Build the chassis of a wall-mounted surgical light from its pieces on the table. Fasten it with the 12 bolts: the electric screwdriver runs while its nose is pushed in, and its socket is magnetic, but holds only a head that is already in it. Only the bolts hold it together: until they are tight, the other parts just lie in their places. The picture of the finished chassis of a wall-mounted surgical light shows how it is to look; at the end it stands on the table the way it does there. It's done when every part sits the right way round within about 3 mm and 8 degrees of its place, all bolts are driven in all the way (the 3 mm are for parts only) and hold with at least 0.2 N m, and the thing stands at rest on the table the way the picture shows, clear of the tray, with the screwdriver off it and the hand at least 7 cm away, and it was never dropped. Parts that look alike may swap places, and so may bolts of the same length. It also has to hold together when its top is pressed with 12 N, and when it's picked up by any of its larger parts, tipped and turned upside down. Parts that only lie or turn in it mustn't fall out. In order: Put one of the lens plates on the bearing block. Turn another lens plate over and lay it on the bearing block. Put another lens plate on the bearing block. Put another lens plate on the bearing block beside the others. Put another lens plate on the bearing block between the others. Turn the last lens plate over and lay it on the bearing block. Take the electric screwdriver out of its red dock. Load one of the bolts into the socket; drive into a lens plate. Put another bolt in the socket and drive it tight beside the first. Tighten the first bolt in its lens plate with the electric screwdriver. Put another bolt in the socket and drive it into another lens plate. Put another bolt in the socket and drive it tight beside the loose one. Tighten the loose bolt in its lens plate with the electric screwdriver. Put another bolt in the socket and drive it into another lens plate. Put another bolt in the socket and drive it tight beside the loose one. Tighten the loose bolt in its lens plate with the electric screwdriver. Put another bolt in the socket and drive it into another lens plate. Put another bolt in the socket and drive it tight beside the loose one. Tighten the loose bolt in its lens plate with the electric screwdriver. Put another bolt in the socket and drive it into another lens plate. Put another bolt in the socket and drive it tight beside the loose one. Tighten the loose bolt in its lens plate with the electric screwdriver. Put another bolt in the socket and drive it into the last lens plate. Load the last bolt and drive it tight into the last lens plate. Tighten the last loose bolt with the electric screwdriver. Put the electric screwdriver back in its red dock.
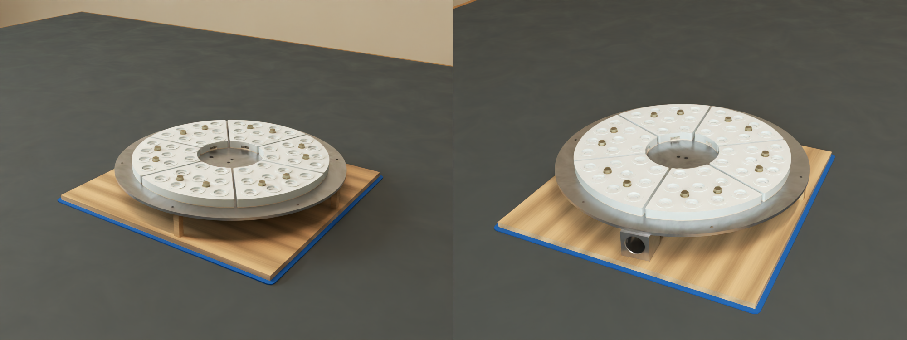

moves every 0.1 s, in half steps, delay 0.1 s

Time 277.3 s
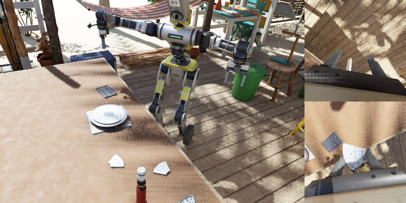C534 R418650647500600500474500597062e429621713 L625655541500600500593499464078e653630601

R512500458502492501500 L542504518500492500500 B536502546
R515500456500492500500 L542502525500492500500 B543502555
R515500461500492500500 L539500526500492500500 B550503563
R516500465500492500500 L534500524500492500500 B555503569
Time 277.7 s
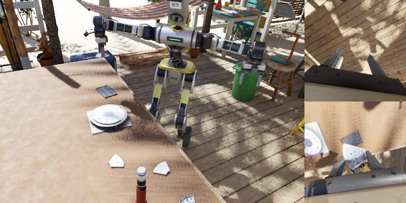C534 R425649598500600501453500588062e421618666 L651655543501600499599499485078e665630607

R515500472500492500500 L526502521502494501500 B558504573
R514500480 L519502518502494501500 B560504575
R511500487497498501500 L514500514 B561505576
R505500491 L507500509500498500500 B560505576
